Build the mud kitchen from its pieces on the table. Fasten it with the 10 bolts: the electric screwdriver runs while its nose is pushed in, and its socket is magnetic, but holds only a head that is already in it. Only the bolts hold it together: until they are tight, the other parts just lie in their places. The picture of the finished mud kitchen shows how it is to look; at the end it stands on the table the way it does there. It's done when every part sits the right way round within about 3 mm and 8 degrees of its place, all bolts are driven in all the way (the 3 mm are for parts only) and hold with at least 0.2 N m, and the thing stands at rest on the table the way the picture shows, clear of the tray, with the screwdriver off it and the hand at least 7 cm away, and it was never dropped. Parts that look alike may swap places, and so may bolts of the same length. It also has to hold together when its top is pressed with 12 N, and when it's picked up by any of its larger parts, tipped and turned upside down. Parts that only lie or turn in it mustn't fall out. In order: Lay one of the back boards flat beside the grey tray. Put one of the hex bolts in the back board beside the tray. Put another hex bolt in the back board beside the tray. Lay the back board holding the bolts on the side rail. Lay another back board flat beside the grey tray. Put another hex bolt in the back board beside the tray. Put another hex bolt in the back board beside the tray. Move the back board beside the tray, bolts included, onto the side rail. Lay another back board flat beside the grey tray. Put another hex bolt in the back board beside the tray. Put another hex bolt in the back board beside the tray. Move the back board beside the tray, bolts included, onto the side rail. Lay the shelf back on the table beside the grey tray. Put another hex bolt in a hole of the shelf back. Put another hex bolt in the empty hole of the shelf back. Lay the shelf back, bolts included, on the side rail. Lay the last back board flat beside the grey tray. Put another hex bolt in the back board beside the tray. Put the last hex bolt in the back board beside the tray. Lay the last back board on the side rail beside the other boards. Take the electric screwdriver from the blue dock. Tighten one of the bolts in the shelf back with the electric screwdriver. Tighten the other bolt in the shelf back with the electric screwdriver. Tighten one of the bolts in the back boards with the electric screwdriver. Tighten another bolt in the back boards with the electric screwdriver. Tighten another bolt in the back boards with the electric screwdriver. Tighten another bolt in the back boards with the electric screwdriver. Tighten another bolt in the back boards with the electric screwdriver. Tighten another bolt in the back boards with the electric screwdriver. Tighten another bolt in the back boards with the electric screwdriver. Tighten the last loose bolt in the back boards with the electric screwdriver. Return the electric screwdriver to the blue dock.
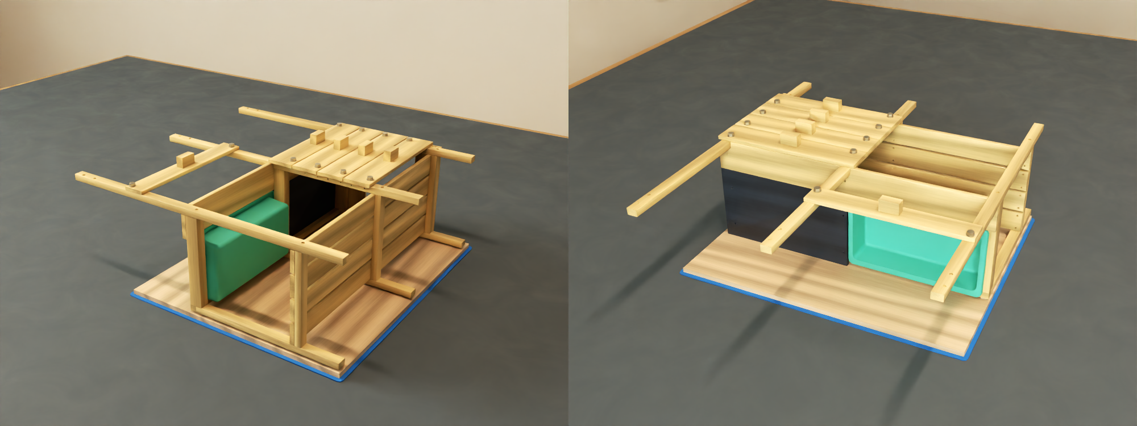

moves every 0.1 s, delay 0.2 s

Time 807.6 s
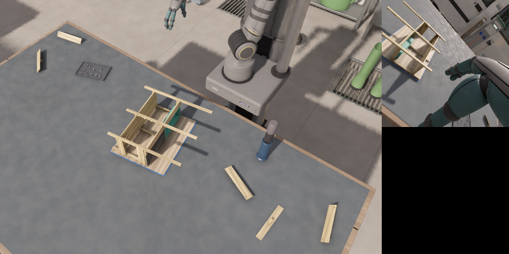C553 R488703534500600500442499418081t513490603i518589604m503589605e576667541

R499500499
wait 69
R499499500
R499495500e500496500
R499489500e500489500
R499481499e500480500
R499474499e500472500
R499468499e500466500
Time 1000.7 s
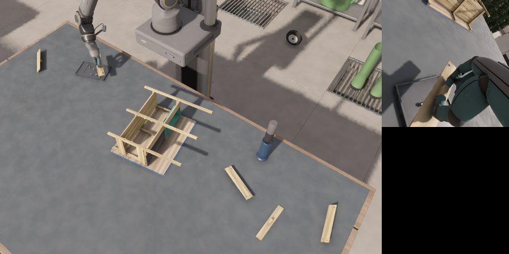C553 R394771540500600499530499405007t514526590i515553591m505538552e426661551

R510500474500507500500
R510499473500507500500
R510500473499507500500
R509500473499507501500
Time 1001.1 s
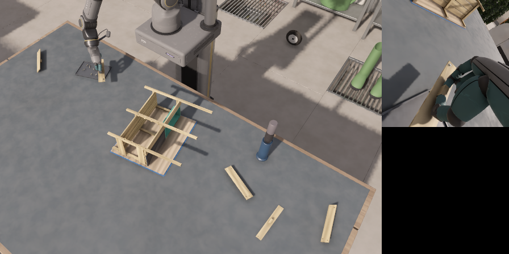C553 R398771531500600499521499402007t514526590i515553591m505538552e430658549

R509500474500507501500
R509499474500507500500
R510499474500507500500
R510499473499507500500t501505498
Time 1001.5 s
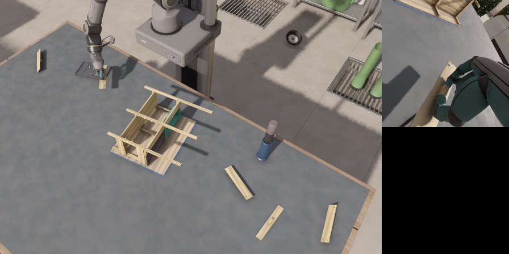C553 R401771521499600499511499401007t514526590i515553591m505538552e433656546

R510499473500507500500t500504499i500498499
R510498473500507500500i500498500
R498500505500499500500t500502500
Rt500502500i500498500
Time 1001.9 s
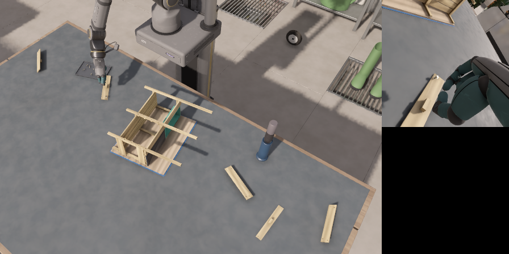C553 R405771512499600499502499400000t515531588i516548589m505538552e437655544

Rt500502500i500498500
Rt500502500i500498500
Rt500502500i500498500
Rt500503500i500497500
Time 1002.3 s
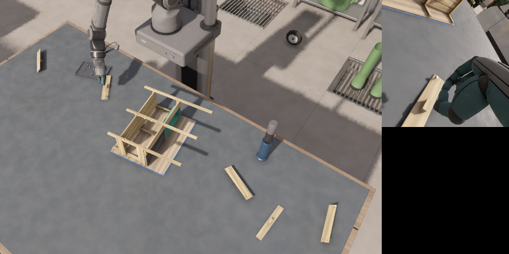C553 R405771513499600499503499400000t515533588i516546589m505538552e437655544

hold
hold
Rt501503499i501497499
Ri501496498
Rt501504498
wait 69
R499499501
R495496502500500499500t500501499i500499499m500499502
R491492505500500498500t500498500i500502500m500499505
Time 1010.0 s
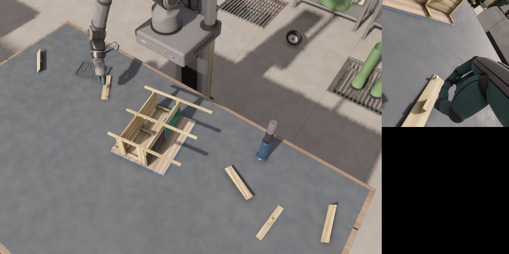C553 R405771513499600499503499400000t515535589i516544591m505538552e436655544

R483485509500500497500t499490502i498509501m500499508
R476479514501500495500t500495501i499504501m500501506
R473475516501500495500t500492501i499507501m500500505
R474475515501500495500t500497500i499502500m500500502
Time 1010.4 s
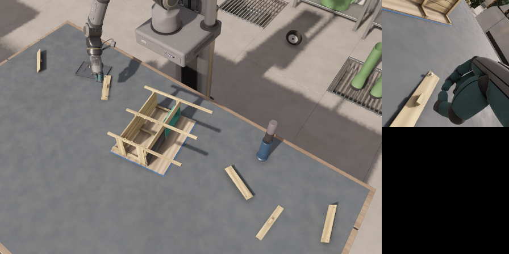C553 R401767515502600499503499400000t515530590i516549591m505537558e436654545

R481480511501500496500t499492500i499507500
R487486508501500496500t499492501i499507500m500500501
R494492504
Rt500497500
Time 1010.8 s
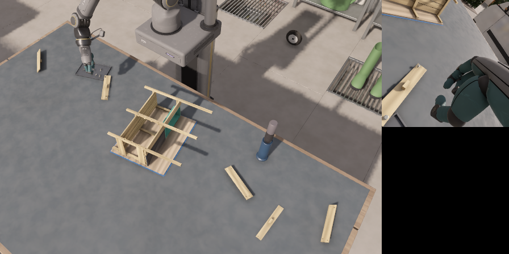C553 R393759520508600500504500400010t514524591i514555592m505537561e436653548

hold
Ri500501500
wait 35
R502505499500500501500
R506511497500500502500
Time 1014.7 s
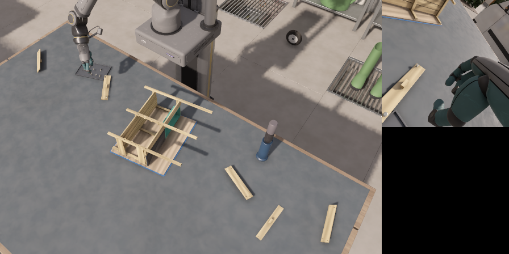C553 R392758520509600501504500400017t514519591i514560592m505537562e436653548

R513521494500499504500
R519529492501499505500
R524534491502499506500
R525534490503499506500
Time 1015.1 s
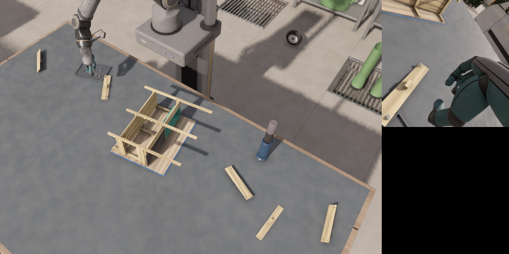C553 R395763519506600501504500400017t514519591i514560592m505537562e435654548

R521530491502499505500
R514525493502499503500
R507520496501499502500
R503515498
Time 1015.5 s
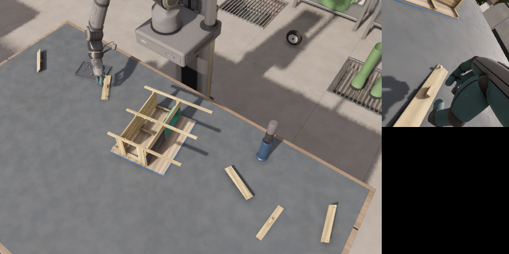C553 R402774516500600503505503400017t514519591i514560592m505537562e434657544

R501511499
R500507500
R499505500
R499503500
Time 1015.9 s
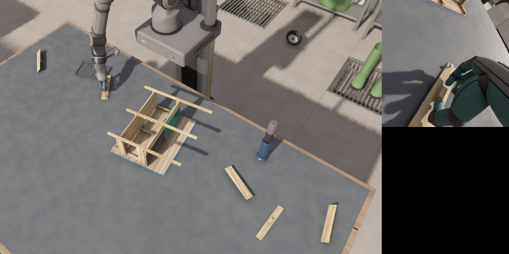C553 R404780515498600504506504400017t514519591i514560592m505537562e432661542

R499502500
hold
R500501501
hold
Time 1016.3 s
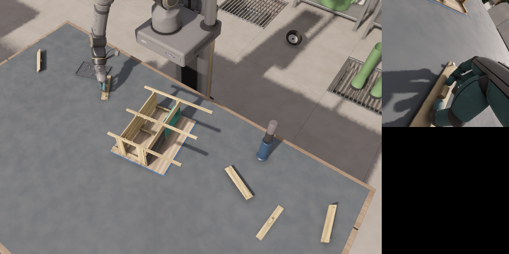C553 R404782515498600504506504400017t514519591i514560592m505537562e431662541

hold
hold
hold
hold
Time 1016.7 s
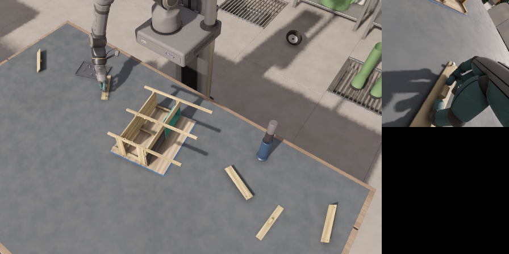C553 R404782515498600504506504400017t514519591i514560591m505537562e431662541

hold
hold
hold
hold
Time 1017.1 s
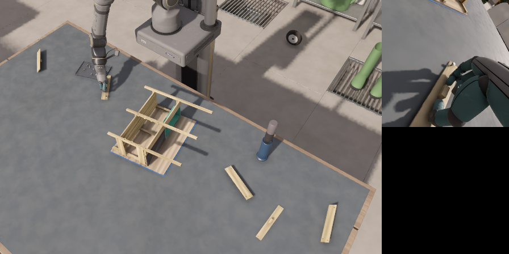C553 R404782515498600504506504400017t514519591i514560591m505537562e431662542

Ri500499500
hold
hold
hold
hold
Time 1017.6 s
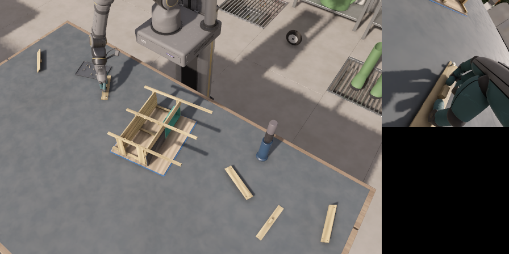C553 R404782515498600504506504400017t514519591i514560591m505537562e431662542

hold
Rt500501500
Rt500503499i500497499m500500499
Rt501506499i501495499m500500497
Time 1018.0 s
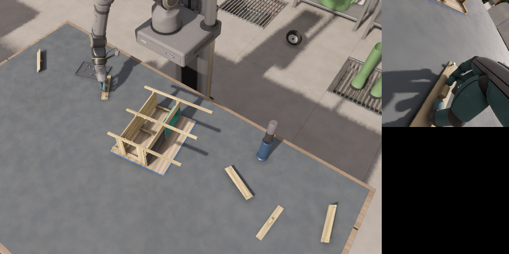C553 R404782515498600504506504400016t514519591i514559591m505537562e431662541

Ri501495499
Rt500504499i500496499m500500497
Rt500503499i500497499m500500497
Rt500503499
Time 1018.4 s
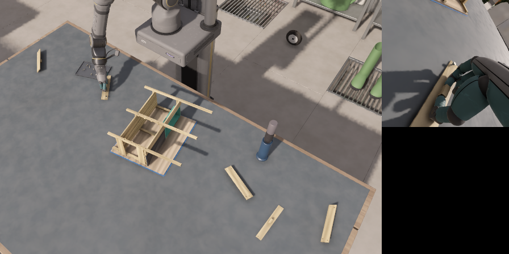C553 R404782516498600504506504400010t515524590i515555590m505537560e431662541

Ri500497500m500500497
Rt500503500
Ri500496499m500500498
Rt501504499i501496499m500500498
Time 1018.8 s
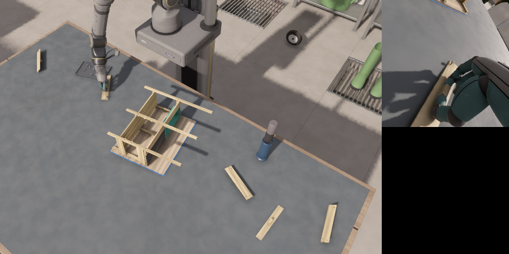C553 R404782515498600504506504400007t515526589i515553590m505537556e431662541

Rm500500498
Ri501496499
Rt500505499m500501499
Rm500501499
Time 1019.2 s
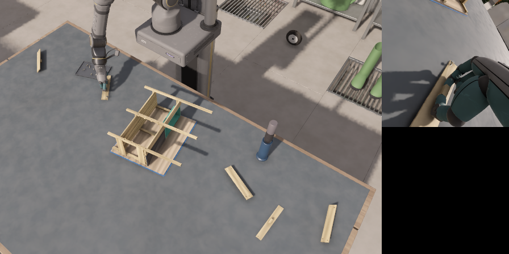C553 R404782515498600504506504400006t515526590i515553591m505537554e431662541

Ri500495498
hold
hold
hold
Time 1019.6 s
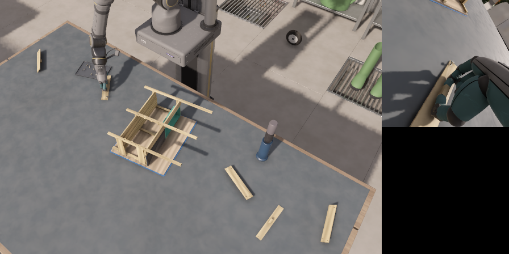C553 R404782515498600504506504400007t515526590i515553591m505538553e431662541

hold
R500499500
R500498499
R500495499
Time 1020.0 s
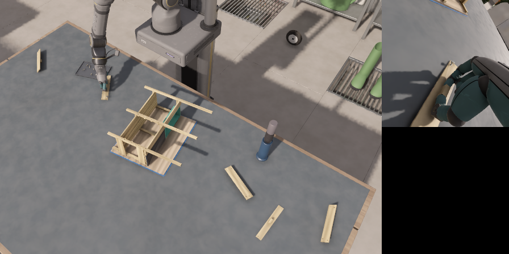C553 R404782515498600504506504400007t514526590i515553591m505538553e431662541

R500493499
R500490500
R499489500
R499490500
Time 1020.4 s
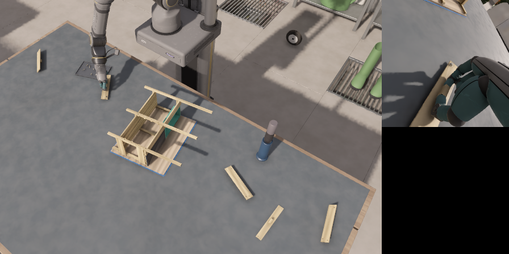C553 R404780515498600504506504400007t514526590i515553591m505538553e432661542

R499492500
hold
R500498500
hold
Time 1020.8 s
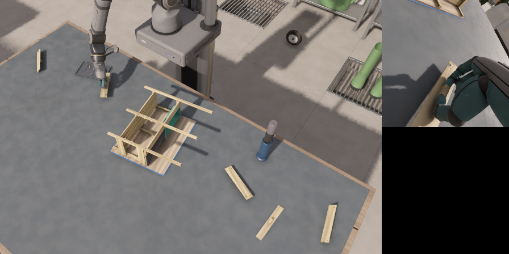C553 R404777515498600504506504400007t514526590i515553591m505538553e434658543

hold
hold
hold
hold
